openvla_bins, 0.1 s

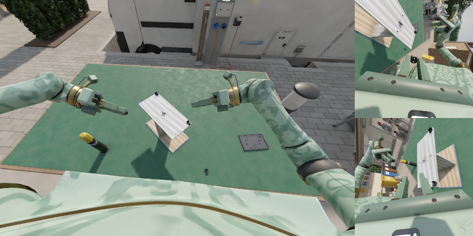R 74 -53 471, -91 17 38, 38 -7 92, 30. L -204 -25 440, 88 33 35, 42 -15 -90, 19. Base. Head 5 57. Camera 675, 0 -55 -84

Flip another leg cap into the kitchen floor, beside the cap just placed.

130 125 126 110 119 141 70 146 123 128 121 134 121 0 128 128 128 128 128
